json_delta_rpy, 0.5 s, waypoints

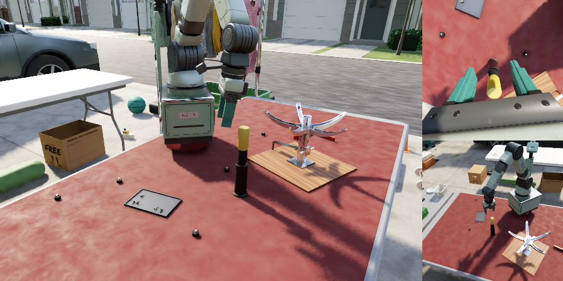R 64 -428 259, -14 5 -99, 6 100 4, 62. Camera -134 -1239 548, 18 90 -40, 98 -19 1

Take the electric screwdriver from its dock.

{"arm": {"position": {"x": 58.7, "y": -7.6, "z": 5.1}, "rotation": {"roll": -3.0, "pitch": -8.0, "yaw": 3.7}}}
